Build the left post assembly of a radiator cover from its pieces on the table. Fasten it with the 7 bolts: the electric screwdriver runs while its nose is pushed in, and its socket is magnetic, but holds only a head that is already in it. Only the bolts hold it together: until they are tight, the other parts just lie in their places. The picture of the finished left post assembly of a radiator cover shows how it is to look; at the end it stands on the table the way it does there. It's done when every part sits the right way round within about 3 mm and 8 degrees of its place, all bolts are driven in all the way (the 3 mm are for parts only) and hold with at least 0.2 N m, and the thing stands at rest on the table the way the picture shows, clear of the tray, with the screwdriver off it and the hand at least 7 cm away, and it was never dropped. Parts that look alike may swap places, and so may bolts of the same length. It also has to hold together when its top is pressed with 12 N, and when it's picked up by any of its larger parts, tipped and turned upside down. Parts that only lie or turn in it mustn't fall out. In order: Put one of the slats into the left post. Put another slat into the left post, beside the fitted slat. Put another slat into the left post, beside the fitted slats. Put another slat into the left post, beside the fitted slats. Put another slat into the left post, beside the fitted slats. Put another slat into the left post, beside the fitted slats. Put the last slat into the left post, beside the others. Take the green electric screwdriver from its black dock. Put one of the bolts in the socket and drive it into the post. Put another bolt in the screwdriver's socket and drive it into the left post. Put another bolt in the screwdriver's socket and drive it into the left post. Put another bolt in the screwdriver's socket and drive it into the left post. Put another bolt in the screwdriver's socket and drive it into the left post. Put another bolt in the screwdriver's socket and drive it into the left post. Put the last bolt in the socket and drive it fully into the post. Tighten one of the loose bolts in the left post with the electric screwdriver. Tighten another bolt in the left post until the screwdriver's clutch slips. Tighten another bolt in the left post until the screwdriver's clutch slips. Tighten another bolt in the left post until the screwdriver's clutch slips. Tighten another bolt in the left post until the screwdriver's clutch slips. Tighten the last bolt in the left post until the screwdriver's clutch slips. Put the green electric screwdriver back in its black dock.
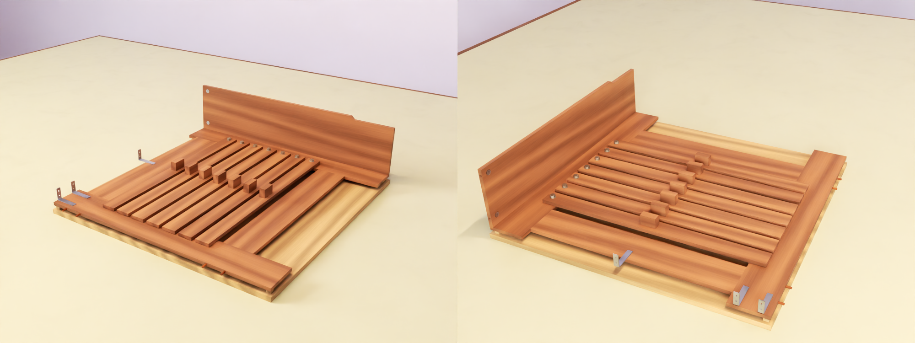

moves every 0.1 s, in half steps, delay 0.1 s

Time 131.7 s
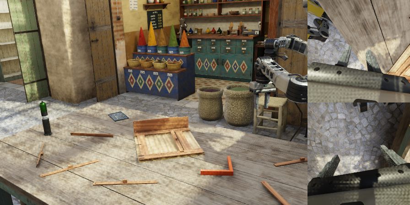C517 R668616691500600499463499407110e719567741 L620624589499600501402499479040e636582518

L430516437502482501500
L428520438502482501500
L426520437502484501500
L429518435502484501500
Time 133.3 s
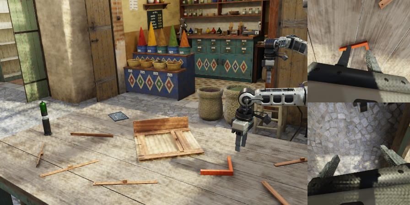C517 R668616691500600499463499407110e719567741 L580641522491599506442500418040e654581502

L536520406502460505500
L539520410502460505500
L539520410500460504500e545488484
L539518410500462504500
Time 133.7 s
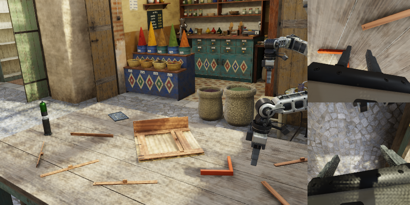C517 R668616691500600499463499407110e719567741 L587645501486599504471500404040e666576496

L539518410500462504500
L541518411500460504500
L537520418500460504500
L532520429500462504500e520500494
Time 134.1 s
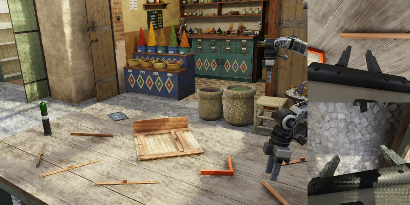C517 R668616691500600499463499407110e719568741 L596650481482598499501499400040e674573494

L526522446500474504500
L516522468499488502500
L511518483
L503510495
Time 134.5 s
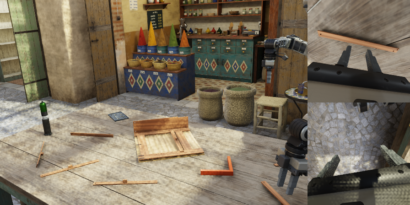C517 R668616691500600499463499407110e719568741 L602655469480598495521500402040e676573494

hold
hold
hold
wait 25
L494502499
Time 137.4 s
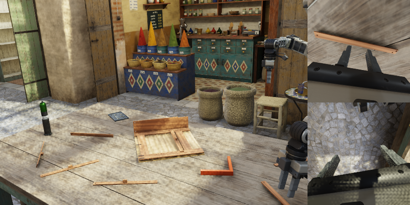C517 R668616691500600499463499407110e719567741 L602656468480598495521499402040e676574494

L476514495
L463526493
L467534495
L481536498
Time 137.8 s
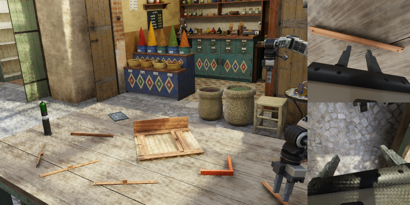C517 R668616691500600499463499407110e719567741 L597660467480598496520500402040e670576495

L497530501
L511522501
L523512502
L530504503
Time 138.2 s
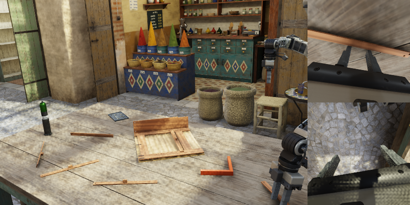C517 R668616691500600499463499407110e719567741 L597666467480598495520500402040e666579496

L530502506
L528500507
L525500508
L525500508
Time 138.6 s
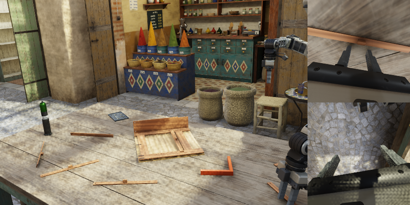C517 R668616691500600499463499407110e719567741 L603666469480598495521499402040e671576495

L525500508
L522500506
hold
L504500502
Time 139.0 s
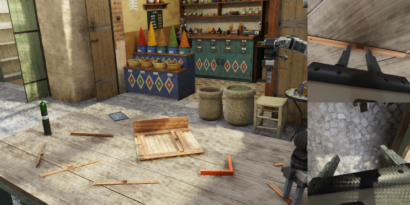C517 R668616691500600499463499407110e719567741 L608666470480598495520499402040e676573494

hold
hold
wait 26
L500500500500498500494
L504500500500494500500
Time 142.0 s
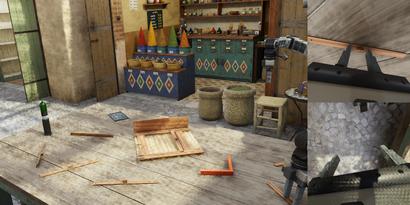C517 R668616691500600499463499407110e719567741 L608666470480598495520499402040e676573494

L509502500499492502500
hold
hold
L500500500500500500476
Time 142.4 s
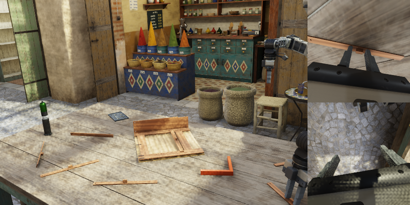C517 R668616691500600499463499407110e719567741 L609666470479598494524499403034e677572493

hold
hold
hold
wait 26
L500488500
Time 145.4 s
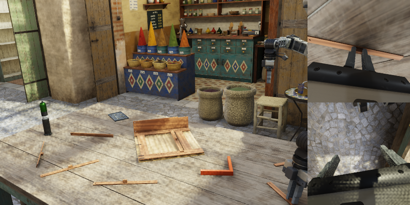C517 R668616691500600499463499407110e719567741 L609666470479598494524499403017e677572493

L502466501
L496446509
L482438524501498498500
L469446545501492498500
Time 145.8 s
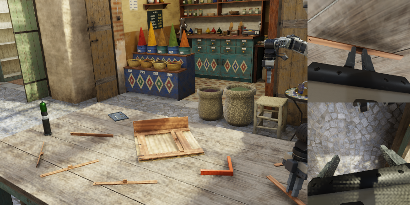C517 R668616691500600499463499407110e719567741 L609657472479598494525499403017e680570493

L459462567500484500500
L451476583500482500500
L448484588500482500500
L448488588502482501500
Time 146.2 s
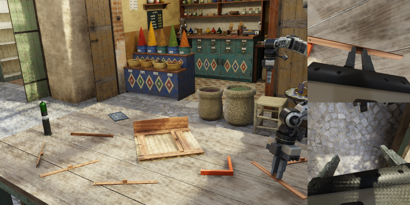C517 R668616691500600499463499407110e719567741 L598649489481598491537499407017e676569494

L448488588502482501500
L447490587500484500500
L447492587500484500500
L450490585500482500500
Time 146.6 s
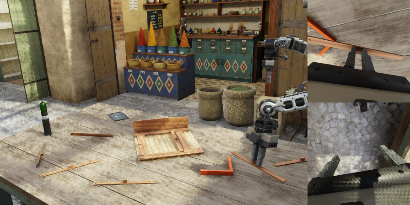C517 R668616691500600499463499407110e719567741 L587647506482598489548499412017e667574496

L456488586500482500500
L464488587502482501500
L473486587502480501500e449520531
L487484591499480502500
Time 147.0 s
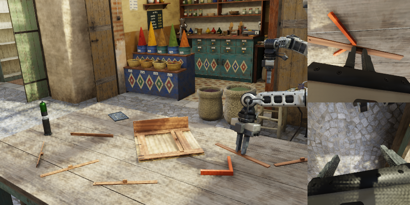C517 R668616691500600499463499407110e719567741 L579644525483598487560500420017e655582502

L505486600500482500500
L521488599500486500500
L535488593500488500500e472506522
L549488588500490500500
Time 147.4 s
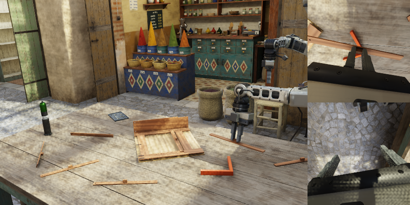C517 R668616691500600499463499407110e719567742 L581641547484598485569500428017e646586508

L560484582501492498500
L567486577501492498500
L570490572501492498500
L573492571501492498500
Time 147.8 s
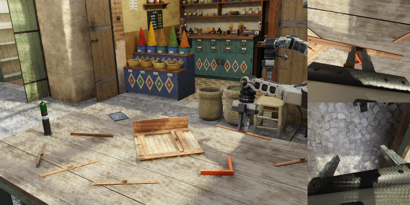C517 R668616691500600499463499407110e719568741 L596638567485598484575501433017e640588513

L575488570500492500500
L577486571500494500500
L577488571501494498500
L575490565501492498500e463502549
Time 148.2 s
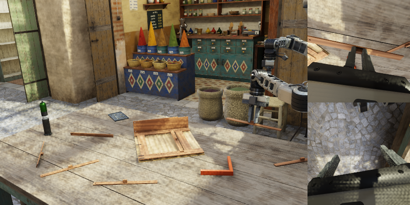C517 R668616691500600499463499407110e719568741 L611635580485598483577501437017e636590518

L569490560500492500500e462482551
L562490552500494500500e465474550
L550494544501494498500e470476548
L534496532
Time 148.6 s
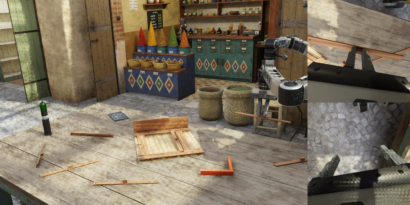C517 R668616691500600499463499407110e719567742 L625633593486598483581501441017e628588529

L515498516e489490517
hold
hold
hold
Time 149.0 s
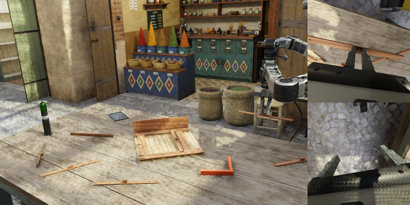C517 R668616691500600499463499407110e719568741 L628633596487598483581501442017e625585534

L500500500
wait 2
R502500501 B500500497
R506500505500502500500 L498500508500502500500 B500500485
R518500513500506500500 L496500522500506500500 B500500468
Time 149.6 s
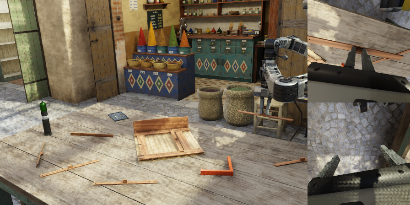C517 R669616691500600499462499408110e720568741 L628633597487598483581501441017e625585534

R530500521500512500500 L496500538500510500500 B500500453
R536500522500512500500 L497498542500512500500 B500500443
R532500517500510500500 L500498534499510502500 B500500441
R518500508500506500500 L502500520499506502500 B500500446
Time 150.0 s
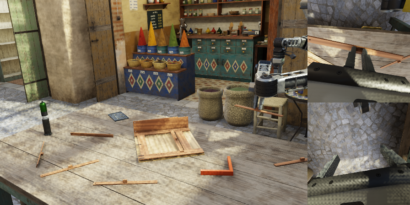C517 R691616703500600499439499420110e752570740 L627633622483598487563501423017e610586562

R498500499500500500500 L500500500500500500500 B500500458
R479500491500494500500 L496500481500494498500 B500500474
R466500487500490500500 L493502462502490498500 B502500491
R460500486500488498500 L494502456502488500500 B508500500
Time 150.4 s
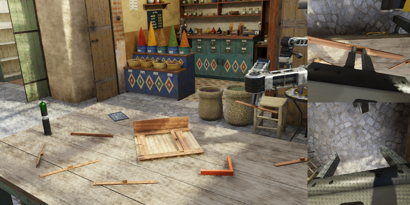C517 R695616705499600499435499424110e760570738 L628633628482598488559501419017e607586569

R465500490500490498500 L494500464500490500500 B518500502
R480502496500494500500 L497500483498494500500 B529500501
R492502500 L499502496 B539500500
B548500499
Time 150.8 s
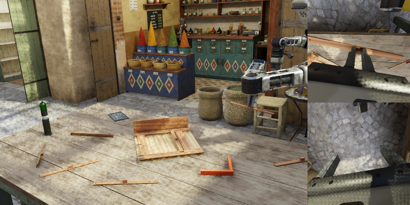C517 R683616709500600499439499420110e748569743 L620633628483598487563501423017e602586568

R498500500 L498500500 B555500499
B560500500
B563500500
B565500500
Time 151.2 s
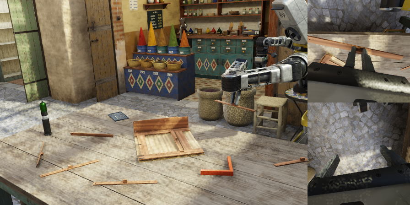C517 R660616726500600499439499421110e723569761 L597633645483598487563501422017e577586586

B565500500
B564500500
B560500500
B555500500
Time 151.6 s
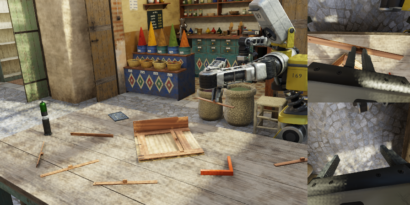C517 R640616741500600499439499421110e706569775 L577633660483598487563501422017e560586599

B548500500
B540500500
B530500500
B520500500
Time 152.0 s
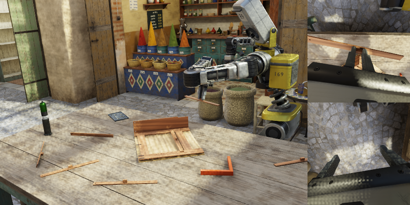C517 R624616754500600499439499421110e688569788 L561633673483598487563501422017e543586613

B509500500
R498500498500498500500 L501500496 B502500507
R489500494500496500500 L501500486500496500500 B499500522
R474500489500492500500 L498500469500490500500 B500500539
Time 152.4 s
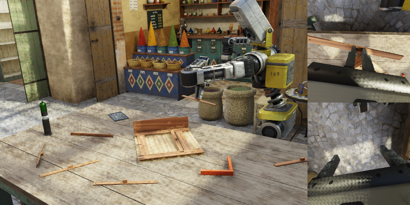C517 R620616755500600499441499419110e683569791 L558633673483598487565501424017e539586615

R463500482500488500500 L497500458500488500500 B500500552
R464500481500488500500 L500500461500488500500 B500500558
R477498485500492500500e471488493 L504500472500492500500 B501500557
R493498495 L503500491 B501500547
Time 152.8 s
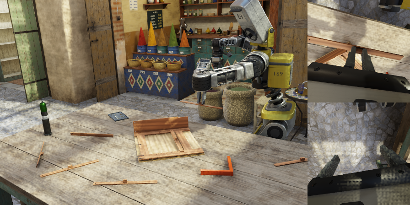C517 R599616743501600499462499407110e656568792 L559633649487598483581501442017e551585591

R510500508499502502500 L497500512498504499500 B500500532
R525502522499508502500 L494500533498508499500
R534500527500512500500 L491498542500512500500
R530500525500512500500 L493500539500512500500
